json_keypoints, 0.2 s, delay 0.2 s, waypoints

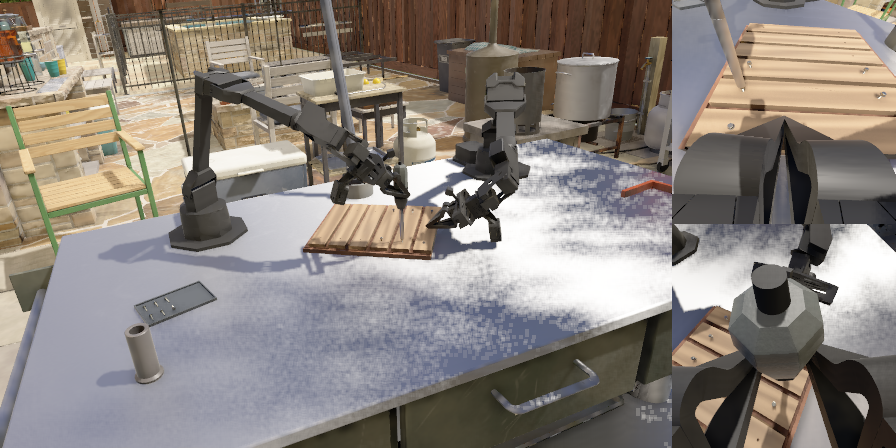R 399 -48 145, 11 70 -71, 99 -15 1, 31. L 395 30 40, -49 -66 -57, -80 60 0, 0. Camera 1384 -551 574, -86 29 -41, 35 93 -8
{"right": {"points": [386.3, -131.8, 230.3, 374.3, -44.4, 145.1, 424.4, -51.7, 145.5]}, "left": {"points": [453.8, 109.1, 109.0, 386.6, 36.5, 40.3, 402.6, 24.4, 40.3]}}

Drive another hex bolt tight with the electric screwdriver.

{"right": {"points": [386.3, -131.7, 229.3, 376.5, -44.6, 144.0, 422.6, -51.4, 144.6]}, "left": {"points": [454.3, 108.0, 109.8, 386.6, 36.5, 40.4, 402.6, 24.4, 40.1]}}
